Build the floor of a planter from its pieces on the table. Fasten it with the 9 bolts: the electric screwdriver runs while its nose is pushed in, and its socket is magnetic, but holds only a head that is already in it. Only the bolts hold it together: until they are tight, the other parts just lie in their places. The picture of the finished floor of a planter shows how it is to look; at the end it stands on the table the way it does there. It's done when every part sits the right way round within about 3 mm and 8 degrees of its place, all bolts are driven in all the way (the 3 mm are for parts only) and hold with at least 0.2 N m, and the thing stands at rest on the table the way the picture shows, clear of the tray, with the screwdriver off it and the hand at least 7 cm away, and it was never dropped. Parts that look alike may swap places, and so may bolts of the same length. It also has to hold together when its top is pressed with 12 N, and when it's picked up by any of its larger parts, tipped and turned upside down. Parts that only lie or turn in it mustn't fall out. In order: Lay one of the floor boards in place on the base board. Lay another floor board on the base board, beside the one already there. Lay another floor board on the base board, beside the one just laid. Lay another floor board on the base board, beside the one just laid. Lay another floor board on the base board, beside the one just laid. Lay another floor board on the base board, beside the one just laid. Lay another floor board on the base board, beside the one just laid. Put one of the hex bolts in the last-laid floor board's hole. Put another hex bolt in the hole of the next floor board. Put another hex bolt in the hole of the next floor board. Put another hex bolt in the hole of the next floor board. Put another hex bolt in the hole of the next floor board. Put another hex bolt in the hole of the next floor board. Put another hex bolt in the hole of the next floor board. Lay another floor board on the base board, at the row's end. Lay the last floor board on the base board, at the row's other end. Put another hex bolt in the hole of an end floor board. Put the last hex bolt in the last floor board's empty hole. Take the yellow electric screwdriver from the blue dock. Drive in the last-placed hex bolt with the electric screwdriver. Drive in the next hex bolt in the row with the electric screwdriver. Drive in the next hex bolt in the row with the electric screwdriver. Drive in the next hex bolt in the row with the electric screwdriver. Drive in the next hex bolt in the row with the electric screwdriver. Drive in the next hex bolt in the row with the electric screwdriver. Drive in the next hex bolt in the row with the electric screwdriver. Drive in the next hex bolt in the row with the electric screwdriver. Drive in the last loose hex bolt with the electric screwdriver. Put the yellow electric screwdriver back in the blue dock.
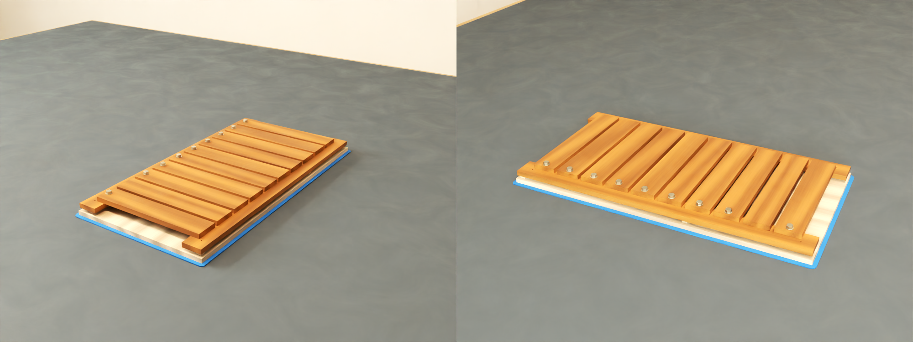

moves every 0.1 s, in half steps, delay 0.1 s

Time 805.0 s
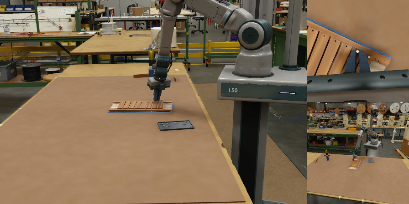C517 R502632697485595529590501543006e530495652

R502502500
hold
hold
hold
R500502500
hold
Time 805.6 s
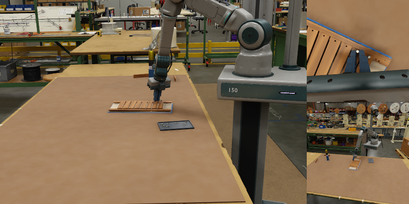C517 R502632697485595529590501543006e530495652

R500502500
hold
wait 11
R500500500500500500514
R500500500500500500506
hold
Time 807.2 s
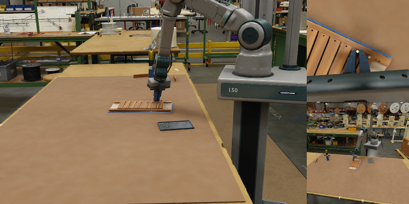C517 R502632697485595529590501543019e530496652

hold
hold
hold
hold
hold
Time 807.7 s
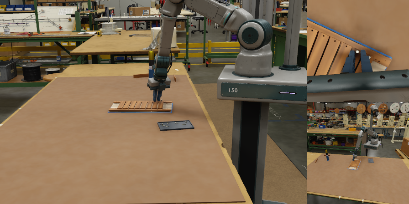C517 R502632697485595529590501543012e530496652

hold
hold
hold
hold
hold
